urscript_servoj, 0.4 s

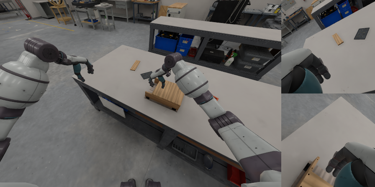R joints 61 29 -35 95 55 -90 -25, 727 -140 151, -6 -22 -97, 46 86 -22, 67, tips 21 14 153, 30 101 154, 6 101 154. L joints 49 52 -12 113 56 -85 13, 684 366 295, 0 0 -100, -97 26 0, 66, tips 21 -15 153, 30 -101 155, 6 -101 154. Torso joints 501. Base. Head 0 50. Camera 179 0 705, 64 0 -77, 0 -100 0
servoj([1.0644, 0.5028, -0.6076, 1.6651, 0.9556, -1.5704, -0.4447]) # right
rq_move(112) # right
set_thumb([0.021, 0.014, 0.153]) # right
set_index([0.030, 0.101, 0.154]) # right
set_middle([0.006, 0.101, 0.154]) # right
servoj([0.8557, 0.9084, -0.2136, 1.9794, 0.9726, -1.4792, 0.2302]) # left
rq_move(115) # left
set_thumb([0.021, -0.015, 0.153]) # left
set_index([0.030, -0.101, 0.155]) # left
set_middle([0.006, -0.101, 0.154]) # left
set_torso([0.501])
set_base([0.000, 0.000, 0.0000])
set_head([-0.0006, 0.8744])

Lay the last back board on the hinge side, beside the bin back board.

servoj([1.0761, 0.5034, -0.6039, 1.6725, 0.9628, -1.5864, -0.4363]) # right
rq_move(113) # right
rq_move(114) # left
set_base([0.000, 0.000, -0.0002])
